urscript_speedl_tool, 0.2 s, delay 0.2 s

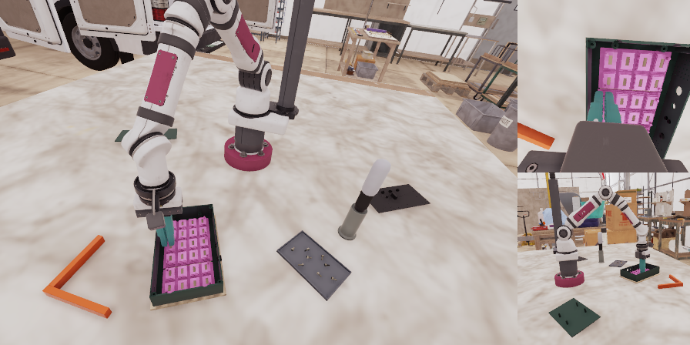R -156 464 320, 0 100 -2, 98 0 21, 3. Camera 1258, 6 62 78, 99 -10 0

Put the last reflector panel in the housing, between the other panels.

speedl(in_tool([-0.002, 0.001, 0.002, 0.00, -0.02, 0.00]), a=5)
rq_move(254)
